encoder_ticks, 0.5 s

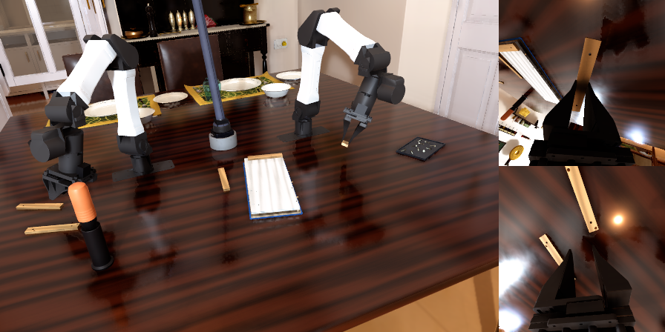R joints -41 -6 128 50 104 -93, 207 -537 62, -5 -27 -96, -79 60 -13, 35. L joints -11 8 108 67 62 -52, 329 302 76, 6 -47 -88, 65 69 -33, 18. Camera 1188 -324 542, -84 29 -46, 36 93 -7
1585,1976,3509,2614,3230,985,35,1920,2134,3277,2809,2749,1459,18

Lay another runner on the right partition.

1493,1995,3587,2535,3265,761,35,2228,2176,3234,2795,2881,1457,13
